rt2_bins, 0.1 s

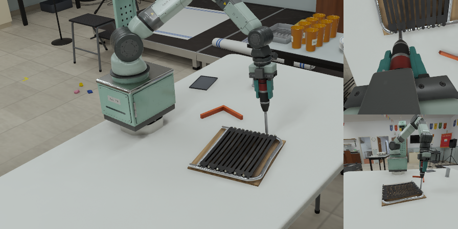R 483 215 185, 14 -8 -99, -97 -23 -12, 37. Camera 1361 -1194 1006, -62 63 -47, 74 67 -8

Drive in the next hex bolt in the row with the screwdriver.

0 128 128 126 128 128 128 254
